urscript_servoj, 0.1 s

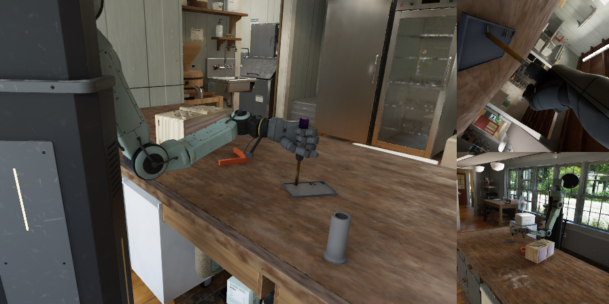R joints 54 15 91 -78 -67 -21, 205 -591 157, -91 -41 -4, 41 -91 -6, 0, tips 44 76 123, 28 50 77, 7 48 77, -13 45 71. Torso joints 560. Base. Camera -622 -312 425, 95 -3 -32, -3 -100 2
servoj([0.9427, 0.2653, 1.5958, -1.3620, -1.1722, -0.3609])
rq_move(255)
set_thumb([0.044, 0.076, 0.123])
set_index([0.028, 0.050, 0.077])
set_middle([0.007, 0.048, 0.077])
set_ring([-0.013, 0.045, 0.071])
set_torso([0.560])
set_base([0.000, 0.000, 0.0000])

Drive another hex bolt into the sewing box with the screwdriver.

servoj([0.9276, 0.2973, 1.5426, -1.4053, -1.2484, -0.3280])
set_thumb([0.043, 0.078, 0.122])
set_index([0.028, 0.057, 0.071])
set_middle([0.007, 0.051, 0.075])
set_ring([-0.014, 0.047, 0.070])
set_base([0.000, 0.000, -0.0001])
